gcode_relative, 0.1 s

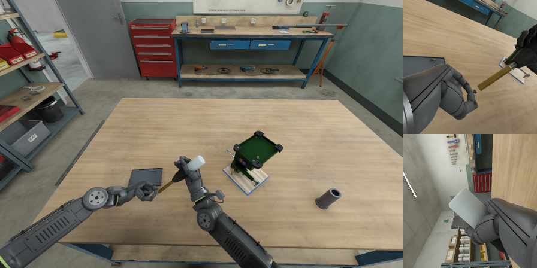R 462 73 231, 29 66 70, 94 -7 -32, 0, tips 15 42 98, 17 45 104, 4 36 100, -10 40 103, -24 56 92. L 408 174 80, -20 -86 -47, -96 7 27, 0, tips 15 -34 90, 16 -45 91, 6 -37 54, -9 -36 48, -18 -35 44. Base. Camera 135 2 670, 72 0 -69, 0 -100 0

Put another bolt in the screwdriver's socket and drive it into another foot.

T1 M100 (ring) -0.2 1.6 0.4
T2 G91 G1 X0.6 Y-1.1 Z1.1 A0.0 B0.0 C0.0 S0.5
